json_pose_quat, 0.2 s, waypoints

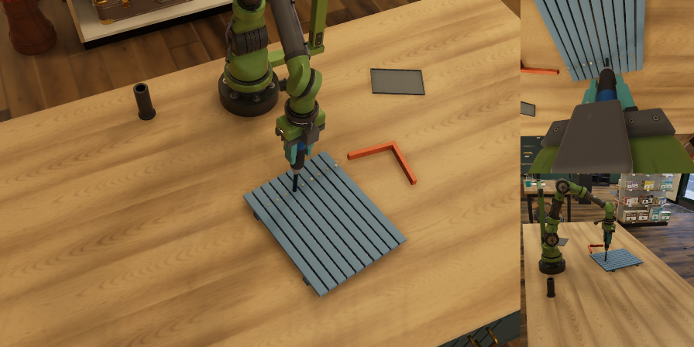R 361 -23 178, 1 0 -100, 18 -98 1, 32. Camera 1026 -385 1171, -53 22 -82, 38 92 -1
{"arm": {"position": [0.361, -0.023, 0.178], "rotation": [0.003, 0.996, 0.092, 0.004], "gripper": 0.032}}

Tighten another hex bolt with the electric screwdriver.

{"arm": {"position": [0.361, -0.023, 0.182], "rotation": [0.003, 0.996, 0.092, 0.006], "gripper": 0.000}}
